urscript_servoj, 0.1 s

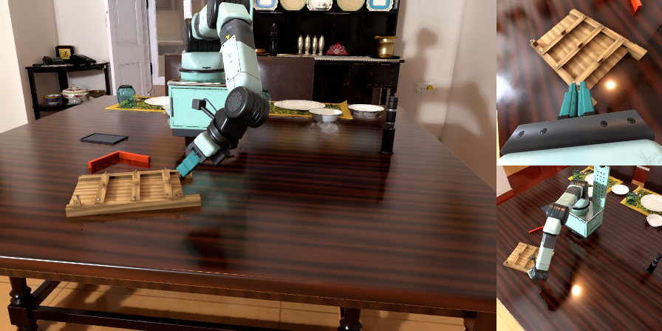R joints -25 72 -5 62 -30 77 -37, 536 51 97, -17 -68 -72, -96 26 -2, 6. Camera 1436 313 429, -94 -12 -33, -13 99 1
servoj([-0.4305, 1.2647, -0.0956, 1.0773, -0.5250, 1.3412, -0.6501])
rq_move(238)

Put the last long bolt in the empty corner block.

servoj([-0.4308, 1.3442, -0.0753, 0.9847, -0.5504, 1.3597, -0.7488])
rq_move(254)
